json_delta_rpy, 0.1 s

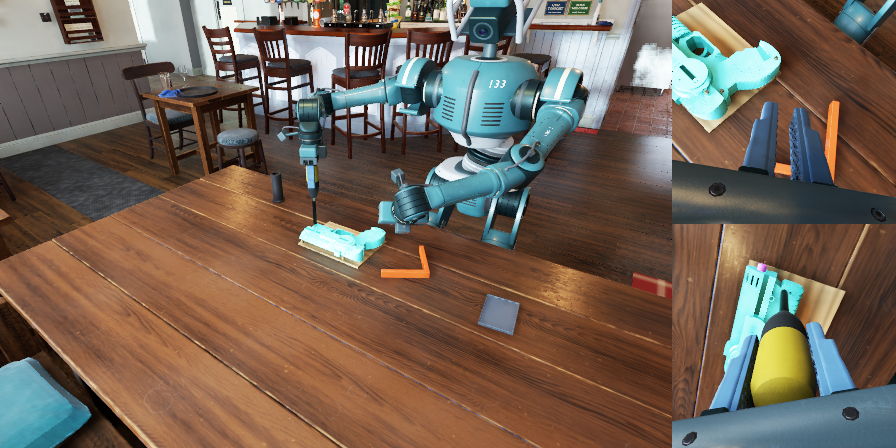R 465 -328 962, 0 -1 -100, -86 -52 0, 37. L 488 -30 932, -61 -47 -64, -57 82 -5, 12. Base. Camera 1279 373 1443, -69 -52 -51, -59 80 -3

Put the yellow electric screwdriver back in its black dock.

{"right": {"grip": 0.00}}
